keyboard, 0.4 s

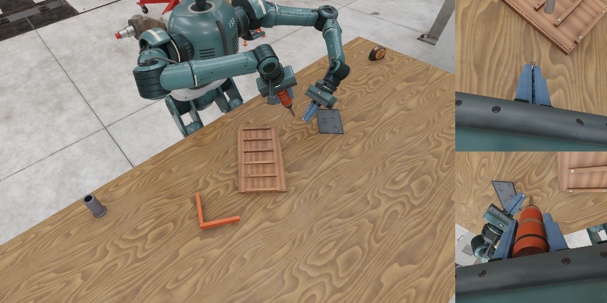R 148 598 728, 37 88 29, -92 38 0, 36. L 258 768 800, -54 74 -42, -53 9 85, 2. Base. Camera 851, -5 76 64, 100 7 0

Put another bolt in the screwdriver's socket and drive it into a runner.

R> x36 L> a31 r9 s10 k2 q5 j11 x1
